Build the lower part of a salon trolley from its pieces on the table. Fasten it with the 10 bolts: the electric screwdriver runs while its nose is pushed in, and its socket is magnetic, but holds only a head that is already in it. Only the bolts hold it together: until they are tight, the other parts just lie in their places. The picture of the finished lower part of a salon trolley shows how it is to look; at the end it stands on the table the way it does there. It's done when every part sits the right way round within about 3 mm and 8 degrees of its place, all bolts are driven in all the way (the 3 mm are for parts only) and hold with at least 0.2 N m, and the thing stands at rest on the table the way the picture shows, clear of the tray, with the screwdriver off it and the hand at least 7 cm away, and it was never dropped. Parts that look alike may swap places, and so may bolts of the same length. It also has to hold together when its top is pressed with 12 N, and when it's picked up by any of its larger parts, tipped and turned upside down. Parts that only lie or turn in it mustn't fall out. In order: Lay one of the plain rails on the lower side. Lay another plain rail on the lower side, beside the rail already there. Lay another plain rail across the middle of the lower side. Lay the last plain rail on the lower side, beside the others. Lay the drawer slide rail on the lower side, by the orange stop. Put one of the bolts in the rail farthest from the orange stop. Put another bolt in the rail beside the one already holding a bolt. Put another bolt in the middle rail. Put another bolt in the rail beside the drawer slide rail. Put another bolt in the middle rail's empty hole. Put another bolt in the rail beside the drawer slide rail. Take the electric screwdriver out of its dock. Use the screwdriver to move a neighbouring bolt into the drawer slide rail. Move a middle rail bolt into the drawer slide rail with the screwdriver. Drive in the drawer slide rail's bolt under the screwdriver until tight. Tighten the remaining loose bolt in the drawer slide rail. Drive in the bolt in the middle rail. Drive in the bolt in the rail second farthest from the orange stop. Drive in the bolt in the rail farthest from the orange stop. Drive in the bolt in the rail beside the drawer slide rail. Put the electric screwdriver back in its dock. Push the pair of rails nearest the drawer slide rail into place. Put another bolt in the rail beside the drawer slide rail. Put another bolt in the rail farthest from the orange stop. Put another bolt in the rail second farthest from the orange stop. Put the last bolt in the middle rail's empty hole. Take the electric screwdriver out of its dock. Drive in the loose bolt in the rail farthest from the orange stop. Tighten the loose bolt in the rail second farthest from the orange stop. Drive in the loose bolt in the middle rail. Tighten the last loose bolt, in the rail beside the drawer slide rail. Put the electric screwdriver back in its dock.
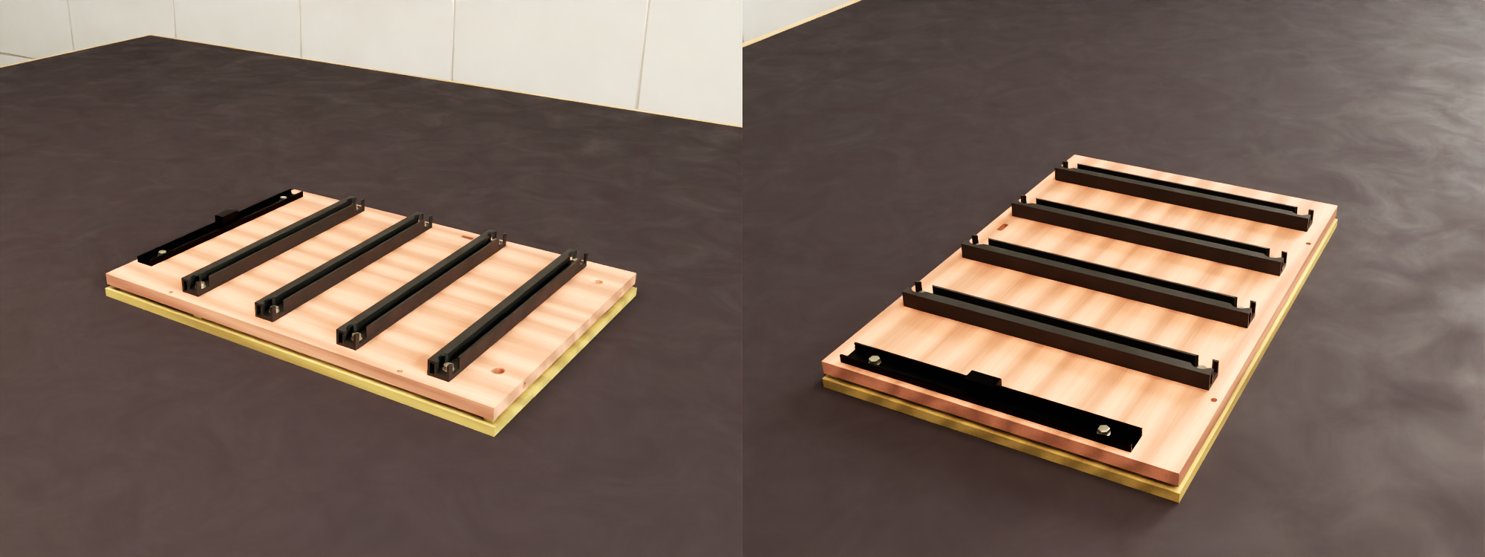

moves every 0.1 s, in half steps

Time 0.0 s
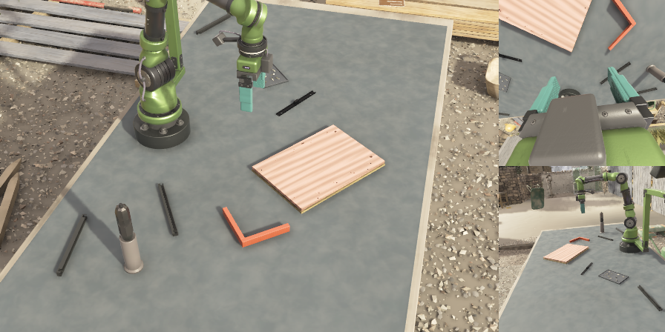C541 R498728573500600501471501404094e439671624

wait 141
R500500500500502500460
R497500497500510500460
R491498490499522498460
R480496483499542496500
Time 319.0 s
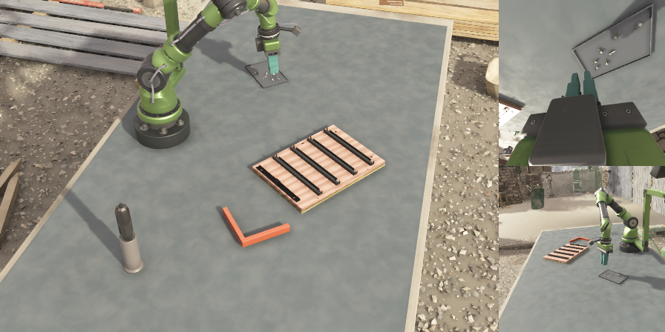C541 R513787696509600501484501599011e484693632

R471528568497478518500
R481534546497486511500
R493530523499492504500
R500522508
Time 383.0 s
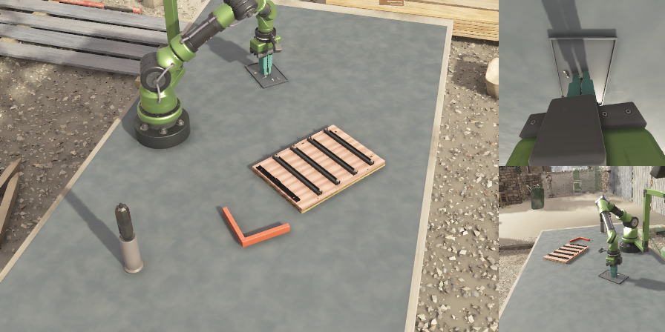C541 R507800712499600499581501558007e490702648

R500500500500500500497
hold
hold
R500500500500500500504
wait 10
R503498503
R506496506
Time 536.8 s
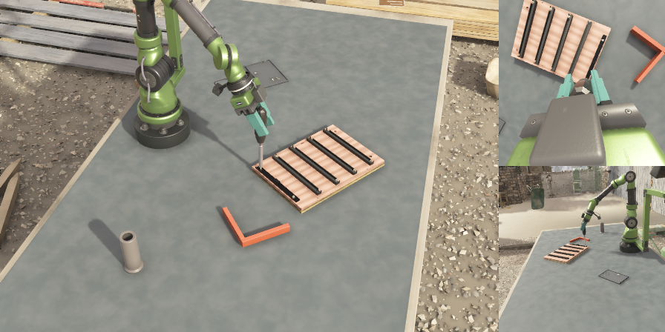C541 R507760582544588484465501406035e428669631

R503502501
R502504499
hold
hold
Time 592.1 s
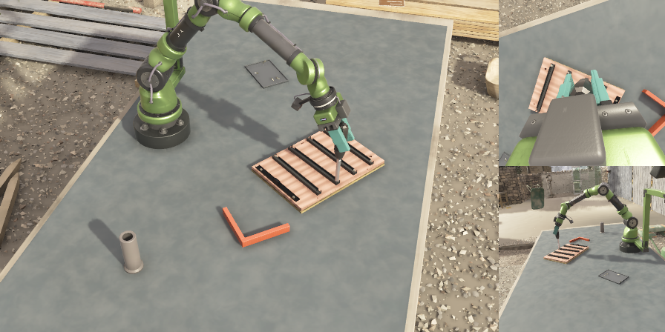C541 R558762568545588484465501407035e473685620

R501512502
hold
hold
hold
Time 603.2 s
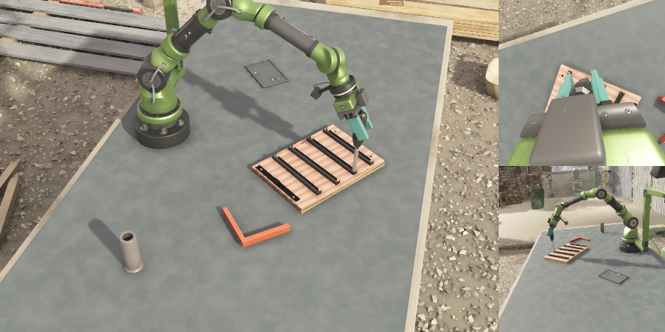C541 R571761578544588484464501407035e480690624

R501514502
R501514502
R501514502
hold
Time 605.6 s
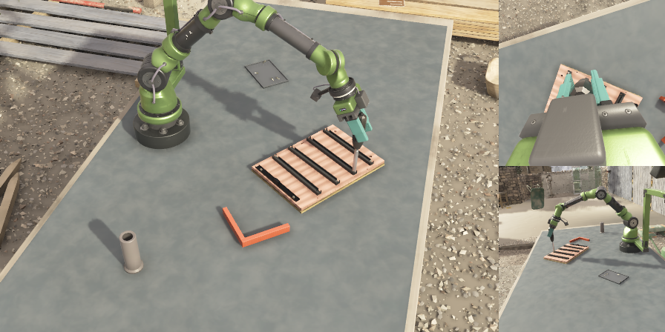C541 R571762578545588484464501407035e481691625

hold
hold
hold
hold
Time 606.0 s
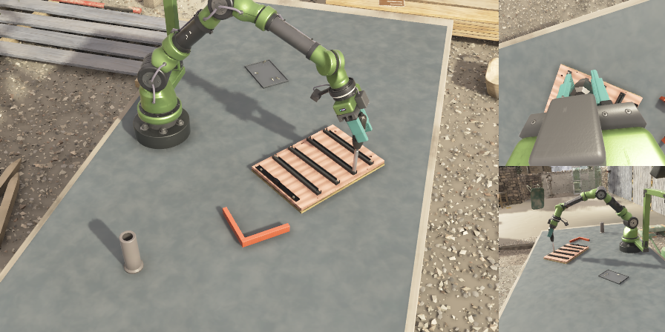C541 R571762578545588484464501407035e481691625

R501512502
hold
hold
hold
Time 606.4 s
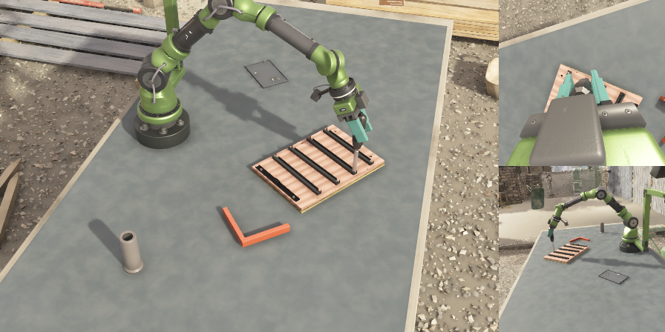C541 R571762578544588484464501407035e481691625

hold
hold
R502512499
R502512499
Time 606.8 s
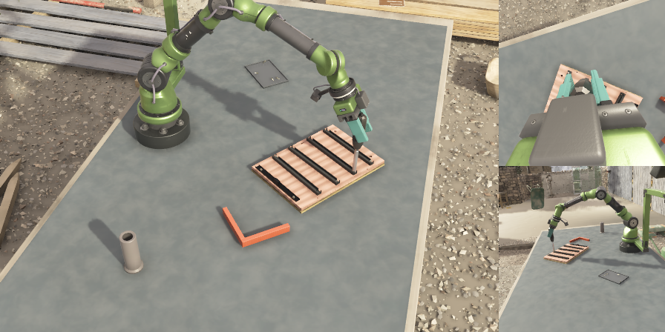C541 R571763578544588484464501407035e481691625

hold
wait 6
R500506500
R501500502
R501498502500498500500
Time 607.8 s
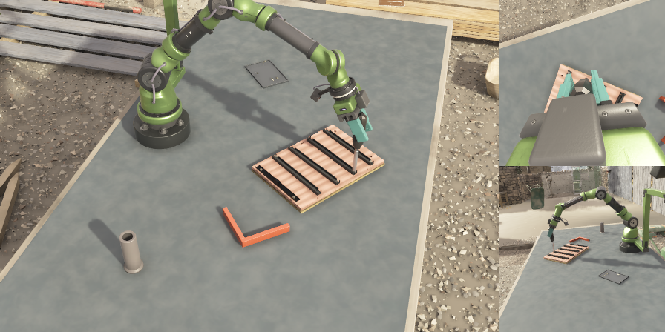C541 R571762578544588484464501407035e481691625

R501500502500496500500
R501500502500494500500
R501496502500494500500
R501492502
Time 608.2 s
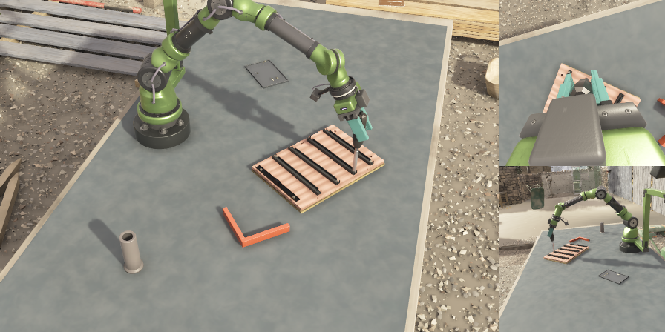C541 R571762578545588485468500405035e480690624

R500488500
hold
R500492500
hold
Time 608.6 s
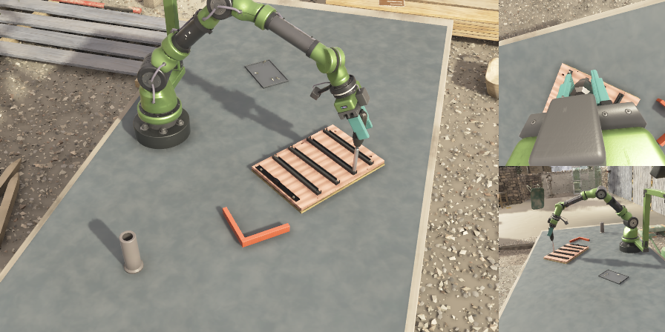C541 R571760578545588486468501405035e480690624

hold
hold
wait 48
R501488502
R506480505
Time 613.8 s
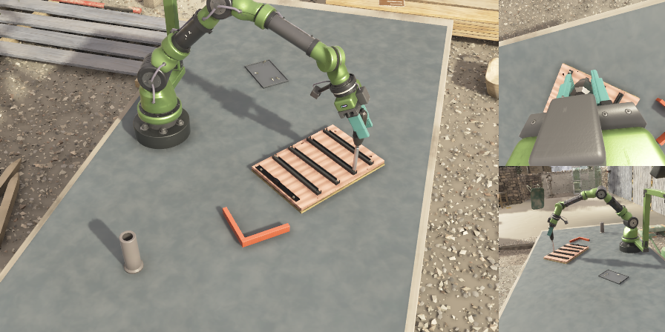C541 R572759578545588485468501405035e480690624

R522478516500502500500
R540484529500504500500
R552492540500504500500
R555500542499504498500
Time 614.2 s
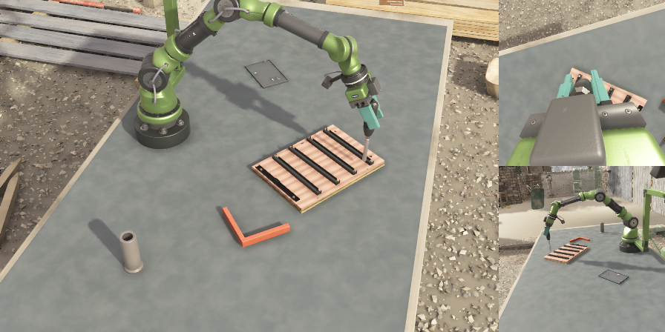C541 R580756585544588484466501406035e484694627

R539510532499504498500
R520516517
R506516505
R500512500
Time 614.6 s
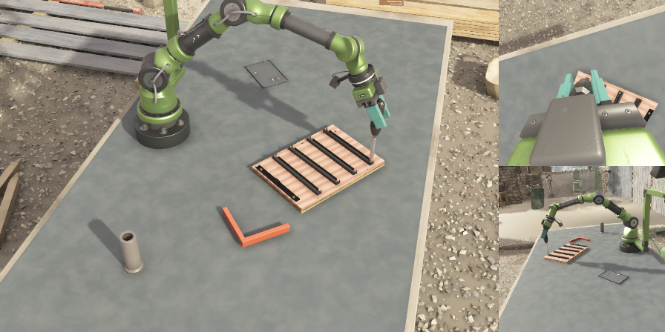C541 R584760588545588483464501407035e488697629

R497506499
R496504499
R498502501
R501502504
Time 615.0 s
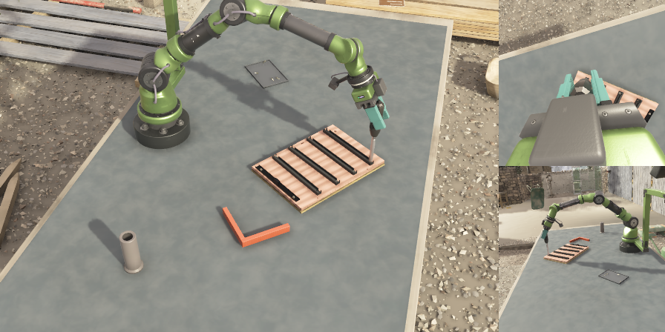C541 R584760588545588483464501407035e487697629

R503502503
R504502501
R504502499
R503502497
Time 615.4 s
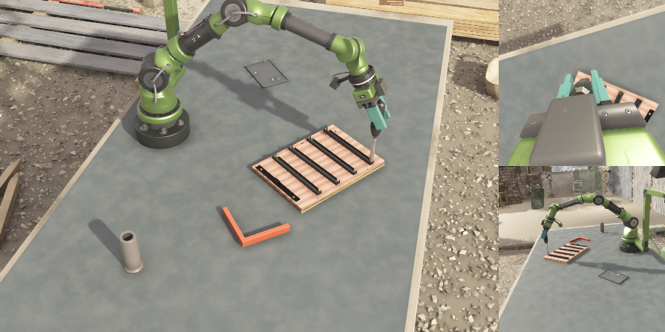C541 R584760588544588483464500407035e488698629

R501502496
R498504494500500500500
R496504495
R495504497
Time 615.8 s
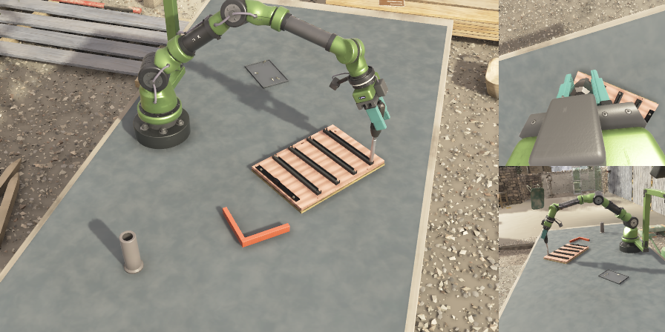C541 R584760587545588484464501407035e488698628

R498506501
R501508502
R501512502
R501514502
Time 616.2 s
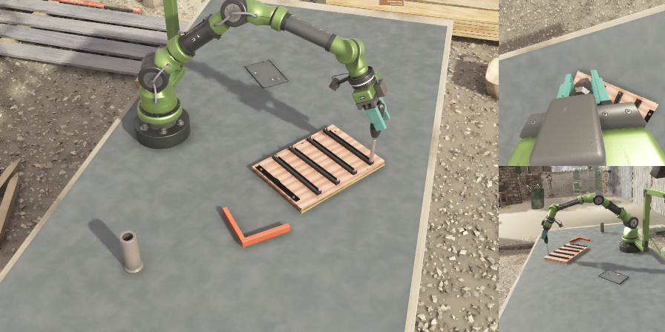C541 R584761588544588483464500407035e488698628

R500516500
R501516502
hold
hold
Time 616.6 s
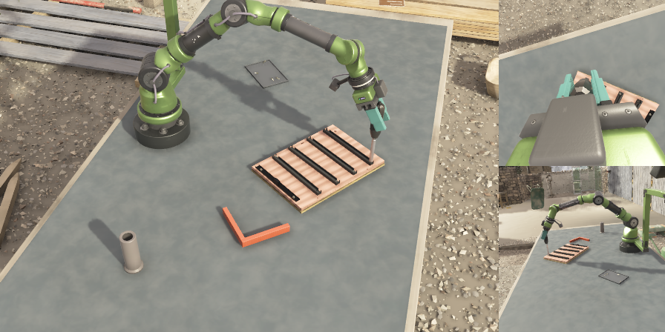C541 R584761588544588483464500407035e488698628

R500514500
hold
hold
R500514500
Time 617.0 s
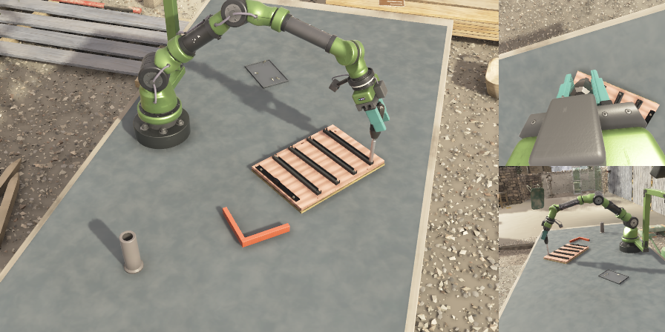C541 R584762588544588484464500407035e488698628

R500512500
hold
hold
hold
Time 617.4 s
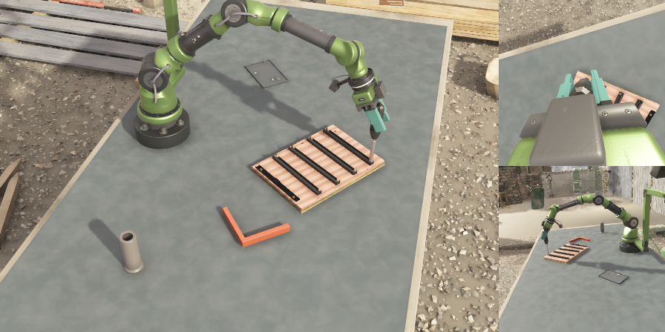C541 R584762588544588484464500407035e488698628

hold
hold
hold
R500512500
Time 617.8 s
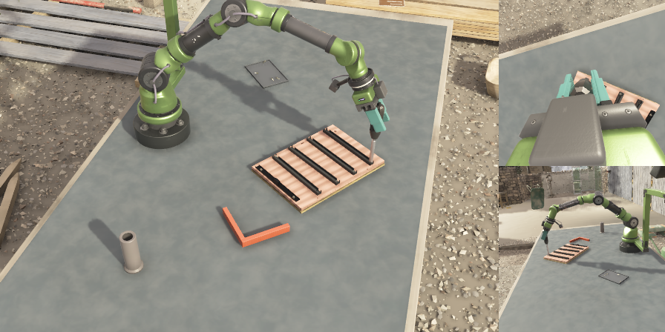C541 R584762588544588484464500407035e488698628

hold
hold
hold
hold
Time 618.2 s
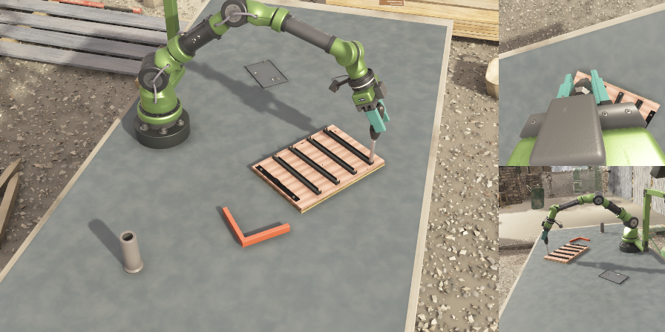C541 R584762588544588484464500407035e488698628

hold
R500512500
hold
hold
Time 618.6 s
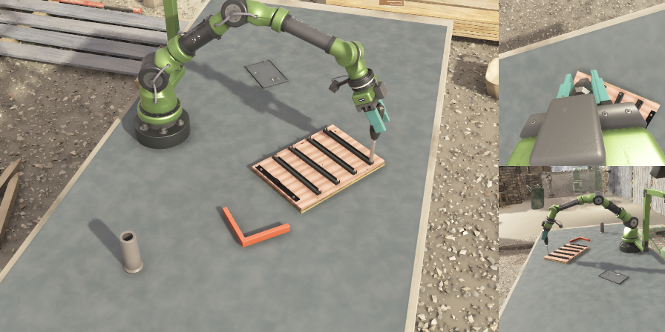C541 R584762588544588484464500407035e488698628

hold
hold
hold
R500512500
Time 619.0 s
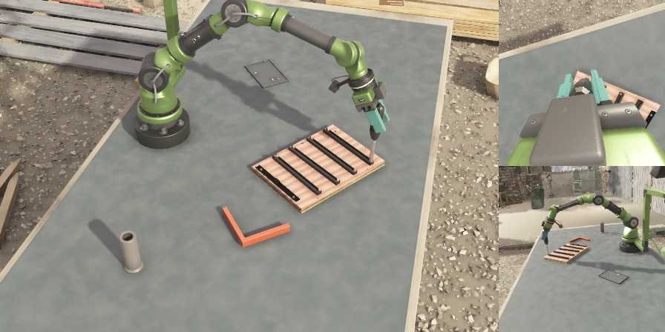C541 R584763588544588484464500407035e488698628

hold
hold
hold
hold
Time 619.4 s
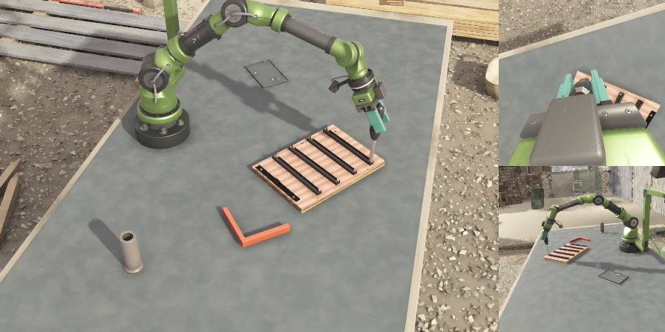C541 R584763588544588483465500407035e488698628

hold
hold
hold
hold
R500512500
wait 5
R499508498
R499502498
R499498498500498500500
R502500499500496500500
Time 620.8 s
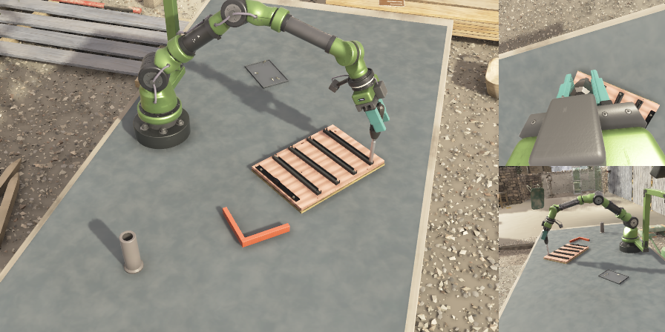C541 R584762588545588484465501406035e488698628

R502500499500496500500
R502498499500494500500
R500494500
R500490500
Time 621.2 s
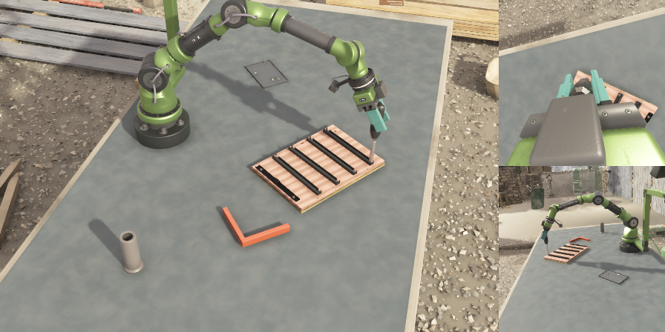C541 R584762588545588486468501405035e488698627

R500488500
hold
R500496500
hold
hold
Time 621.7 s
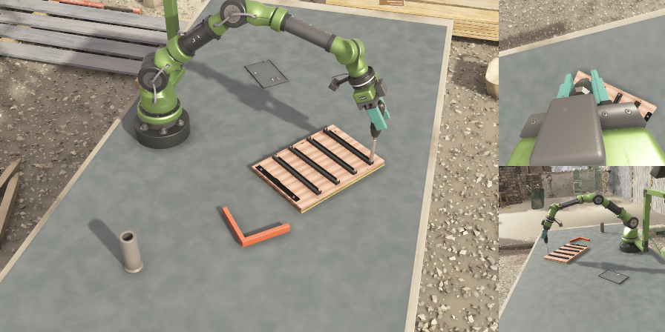C541 R584760588545588486468501405035e488698627

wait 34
R498494501
R496484501
R482478501
R458478505
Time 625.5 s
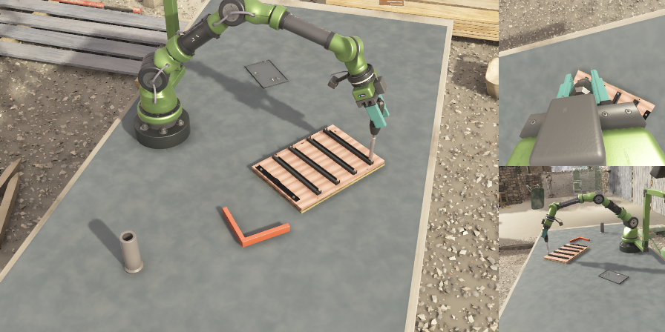C541 R583758588545588486468501405035e486696627

R435484506500502500500
R420494506
R412498506
R408498507501502502500
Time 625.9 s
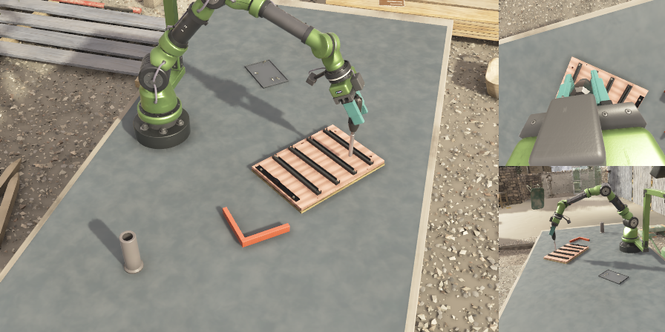C541 R567756589545588485467501405035e473684630

R409498509
R407498510
R407498512500502500500
R407498512
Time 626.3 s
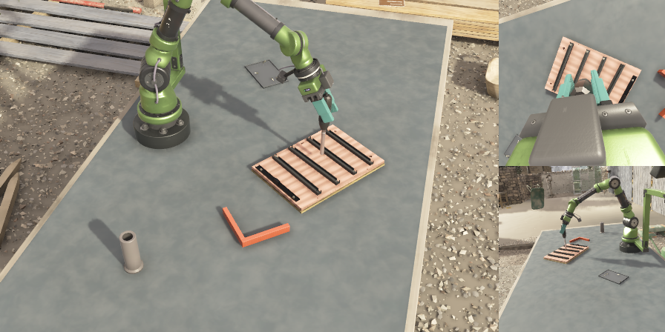C541 R547756591545588484466501406035e457675632

R409498509501502502500
R410498507
R412498506501502502500
R418500504
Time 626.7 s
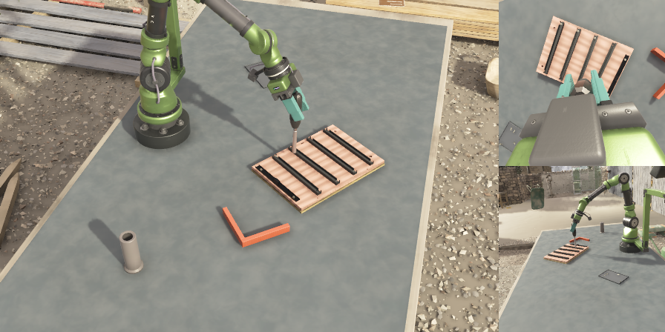C541 R528756593545588484465501406035e439670631

R434506504
R459516502
R480518502500502500500
R494514500
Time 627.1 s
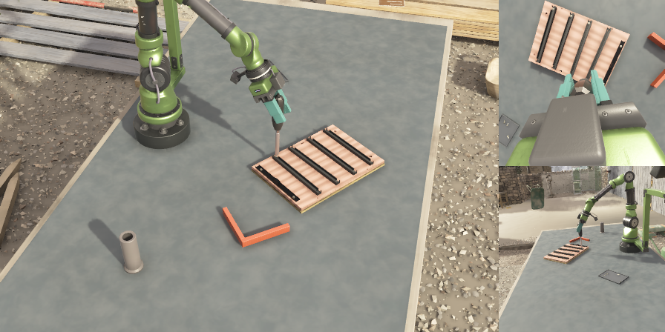C541 R518759593545588484465501407035e430669630

R497508499
R497506499
R498504501
R499502504
